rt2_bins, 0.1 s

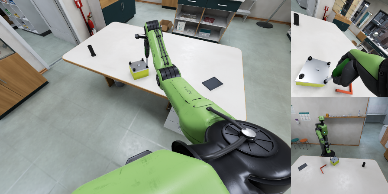R 749 -297 990, 0 1 -100, 95 -31 -1, 28, tips 17 23 124, 23 66 125, 7 66 125, -10 43 55. Base. Head -22 56. Camera 115 -26 1435, 52 -21 -83, -38 -93 0

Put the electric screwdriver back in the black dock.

0 128 128 128 128 128 128 220 127 128 128 128 128 128 128 128 128 128 128 128 128 128 128 128 128
